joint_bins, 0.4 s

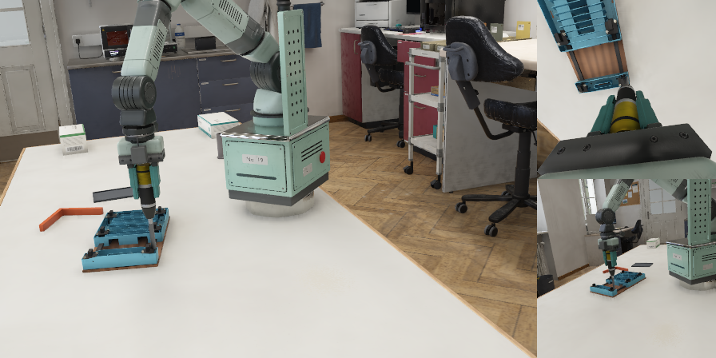R joints -60 42 26 105 -27 38 -21, 95 441 934, 0 1 -100, -84 -54 0, 34. Camera -783 1411 1347, 48 -83 -30, -87 -48 -6

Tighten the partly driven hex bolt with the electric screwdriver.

128 128 128 128 128 128 128 1
